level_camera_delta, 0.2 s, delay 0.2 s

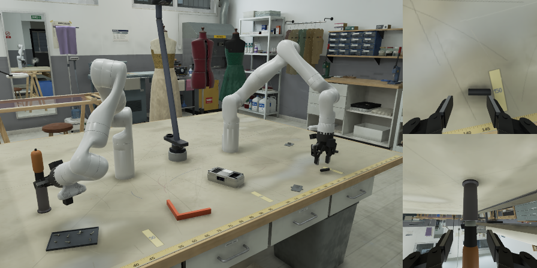R -538 463 1048, -70 42 58, -64 0 -77, 59. L 590 538 1476, -1 100 0, 93 1 36, 59. Camera 599, 0 27 96, 100 0 0

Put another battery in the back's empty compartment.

R500500500 L502503500500500500500
